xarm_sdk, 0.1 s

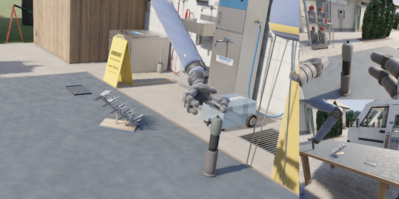R 499 -176 204, 66 75 -11, 75 -66 0, 80, tips 0 -52 177, 15 50 178, -15 50 178. Base. Camera 1582 558 657, -69 -65 -32, -71 70 8
arm.set_servo_cartesian([498.9, -176.3, 204.4, 177.5, -83.6, 51.3])
arm.set_gripper_position(447)
arm.move_thumb(0.0, -52.1, 176.6)
arm.move_index(15.2, 50.4, 178.2)
arm.move_middle(-15.2, 50.4, 178.1)
base.move(0.0, 0.0, 0.0)

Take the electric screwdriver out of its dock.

arm.set_servo_cartesian([495.9, -169.0, 164.4, 182.9, -84.9, 45.3])
arm.move_thumb(0.0, -52.3, 176.6)
arm.move_index(15.2, 50.9, 177.8)
arm.move_middle(-15.2, 50.9, 178.0)
base.move(0.0, 0.1, 0.0)
